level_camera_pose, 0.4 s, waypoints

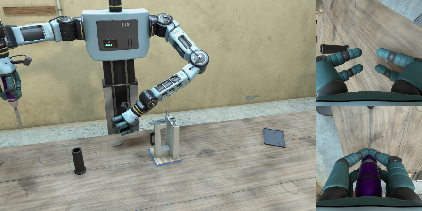R -500 348 746, 2 100 0, 22 -1 -98, 0, tips 20 -7 130, 19 5 131, -19 9 129, -19 -9 129. L -198 634 943, -70 69 -20, 42 62 66, 24, tips 19 20 109, 19 -20 109, -19 -20 109, -19 20 109. Base. Camera 709, 0 46 89, 100 0 0
R375587437502600500522499402000t500500500i500500500m500500500r500500500 L451659486430569480542562566024t500500500i500500500m500500500r500500500 B500500500

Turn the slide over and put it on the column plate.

R375587437502600500522500402000t499508496i500485492m500489495r500512495 L449659485443581484575559529025
